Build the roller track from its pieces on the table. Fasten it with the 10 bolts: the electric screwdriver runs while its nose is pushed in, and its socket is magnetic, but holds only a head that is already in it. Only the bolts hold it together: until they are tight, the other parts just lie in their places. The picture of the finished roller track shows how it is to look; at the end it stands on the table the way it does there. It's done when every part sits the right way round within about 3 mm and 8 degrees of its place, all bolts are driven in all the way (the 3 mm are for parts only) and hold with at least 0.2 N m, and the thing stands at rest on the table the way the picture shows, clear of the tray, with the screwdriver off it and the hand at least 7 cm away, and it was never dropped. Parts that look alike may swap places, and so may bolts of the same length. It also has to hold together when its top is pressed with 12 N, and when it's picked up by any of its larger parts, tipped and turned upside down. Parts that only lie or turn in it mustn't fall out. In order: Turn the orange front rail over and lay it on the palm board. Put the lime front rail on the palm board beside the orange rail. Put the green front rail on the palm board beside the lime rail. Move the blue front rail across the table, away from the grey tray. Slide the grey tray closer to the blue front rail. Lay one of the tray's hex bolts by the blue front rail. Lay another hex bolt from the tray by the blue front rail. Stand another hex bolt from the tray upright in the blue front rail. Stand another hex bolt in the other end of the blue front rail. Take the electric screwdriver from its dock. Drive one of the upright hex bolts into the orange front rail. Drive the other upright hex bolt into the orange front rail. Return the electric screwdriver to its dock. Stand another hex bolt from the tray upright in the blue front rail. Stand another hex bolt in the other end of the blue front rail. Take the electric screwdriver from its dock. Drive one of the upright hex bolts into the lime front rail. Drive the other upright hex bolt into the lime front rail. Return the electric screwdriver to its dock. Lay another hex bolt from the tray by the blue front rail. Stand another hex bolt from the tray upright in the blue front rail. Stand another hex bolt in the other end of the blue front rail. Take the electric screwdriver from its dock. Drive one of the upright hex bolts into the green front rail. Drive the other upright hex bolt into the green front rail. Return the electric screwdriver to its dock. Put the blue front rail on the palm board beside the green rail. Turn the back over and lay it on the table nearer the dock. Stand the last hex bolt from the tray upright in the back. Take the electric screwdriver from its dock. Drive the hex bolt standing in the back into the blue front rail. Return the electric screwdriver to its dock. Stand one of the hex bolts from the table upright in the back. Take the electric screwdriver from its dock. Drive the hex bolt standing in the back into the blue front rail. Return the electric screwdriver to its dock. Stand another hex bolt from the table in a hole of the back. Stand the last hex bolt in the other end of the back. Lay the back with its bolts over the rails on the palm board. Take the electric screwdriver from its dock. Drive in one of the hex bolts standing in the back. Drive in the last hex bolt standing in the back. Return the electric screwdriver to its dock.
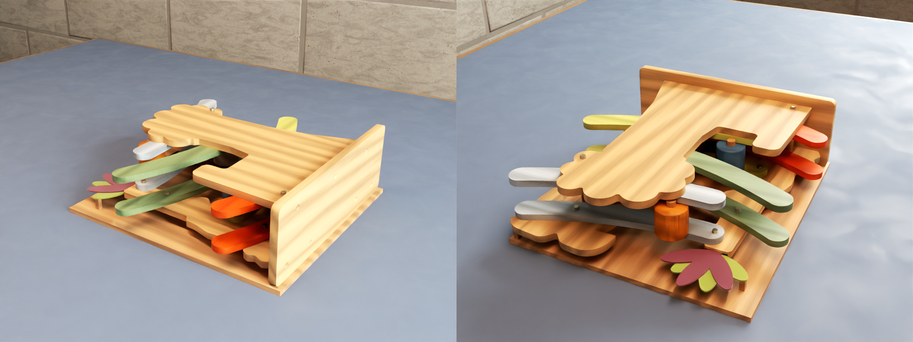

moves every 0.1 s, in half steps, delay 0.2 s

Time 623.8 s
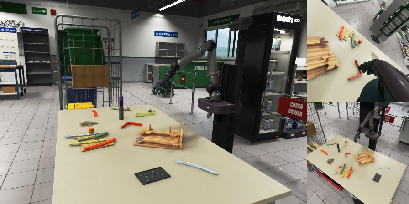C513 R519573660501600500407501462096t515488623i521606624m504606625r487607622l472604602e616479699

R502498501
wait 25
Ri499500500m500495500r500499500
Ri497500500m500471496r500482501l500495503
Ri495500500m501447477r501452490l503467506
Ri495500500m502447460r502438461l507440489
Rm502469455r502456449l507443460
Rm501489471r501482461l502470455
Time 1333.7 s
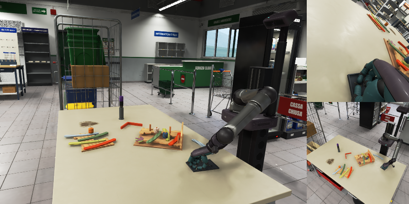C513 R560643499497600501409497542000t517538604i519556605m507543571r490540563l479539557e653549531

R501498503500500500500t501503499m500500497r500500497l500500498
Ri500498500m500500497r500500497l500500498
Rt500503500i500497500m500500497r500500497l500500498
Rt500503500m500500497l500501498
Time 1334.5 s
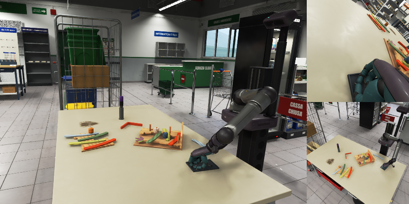C513 R559643499498600501409497542000t518540605i519554607m507543564r491541558l479541552e653549531

Rt500501500i500499500m500500506l500499504
R502502504t500503499i500497499m500500503l500499502
R502500504t500504499m500501499r500501499l500500499
R502496504t500503499
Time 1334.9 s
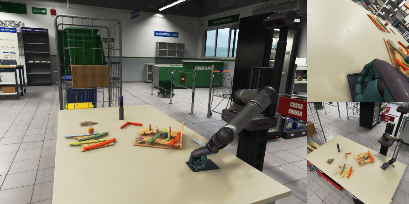C513 R560643499497600501409497542000t518540605i519554607m507543569r490541561l478540555e653549531

R501492503
R499488502t501504498i501496498m500500498r500500498l500501499
R499482502499500502500r500501498l500501498
R499478502t501505498i501495498m500500497r500501498
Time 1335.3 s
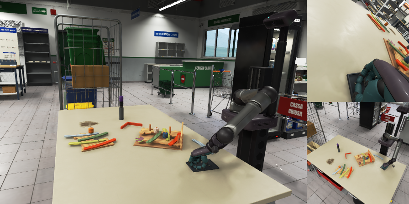C513 R560643499498600501409497542000t518540605i519554607m507544567r490542559l478540554e653548531

R501478503r500501498
R499478502i501495497m500501498l501501499
R501482503
R503488502
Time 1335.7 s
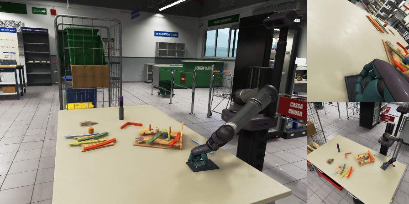C513 R559639500497600501409497542000t518541606i519553608m507545564r490543557l478541552e653546532

hold
Rr500500499
hold
hold
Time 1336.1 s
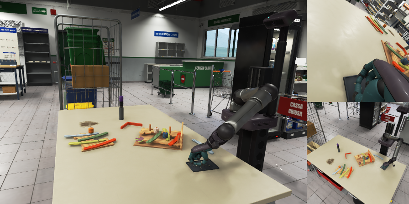C513 R560638500497600501409497542000t518541606i520553607m507545563r490543556l479542551e654545532

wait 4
R501498503
hold
hold
hold
R501496503501500498500
R501496506t500504498i500496498
R500490512506500494500i500497498
R497480522508498491500t500503498
R494468532509496487500
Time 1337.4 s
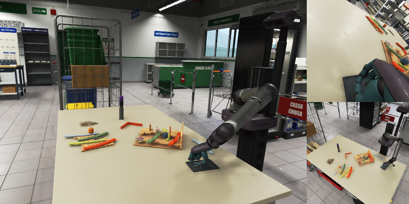C513 R560638500498600502409498542000t518541606i519553608m507545563r490543556l479542551e653544532

R491458542511492483500m500500501r500500501
R489452550511490483500t501503499l500499501
R491446554511488483500
R491442557510488485500m500499501
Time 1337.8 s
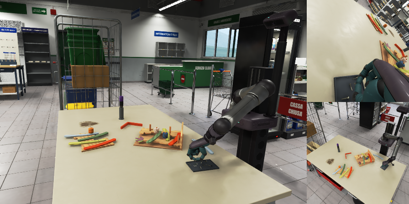C513 R559633505506600507408502539000t518540606i519553607m507545563r490543557l479542551e650540534

R494440556510488485500
R493440555509488487500
R493440555509488487500i500498499
R491442557509486489500r500500501
